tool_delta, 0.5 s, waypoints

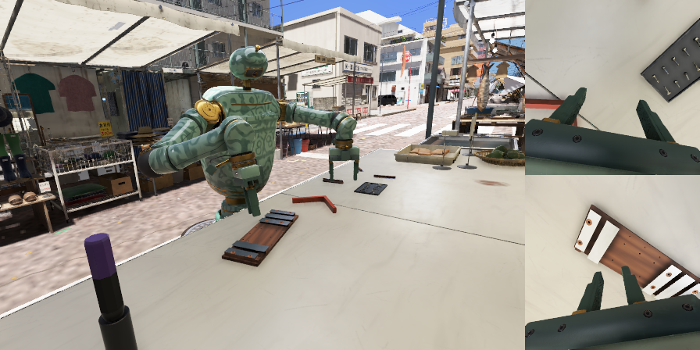R -38 272 675, 16 98 -13, -32 18 93, 30. L 308 299 1042, 1 100 1, 99 -1 -12, 80. Base. Camera 374, -1 25 97, 100 5 0

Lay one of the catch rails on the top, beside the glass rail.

R500500500 L571565492500500462455 B500500500
